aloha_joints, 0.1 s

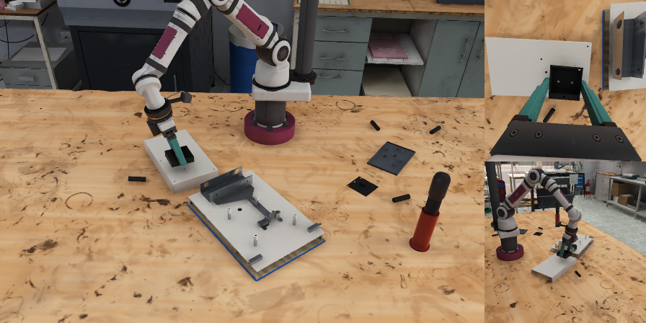R joints 48 40 97 -14 67 -7, 261 -262 84, -11 22 -97, 89 46 0, 61. Camera 1276 -46 815, -80 -3 -60, -4 100 0
[0.830, 0.692, 1.692, -0.243, 1.177, -0.114, 0.76]

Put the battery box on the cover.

[0.828, 0.726, 1.692, -0.245, 1.151, -0.132, 0.63]
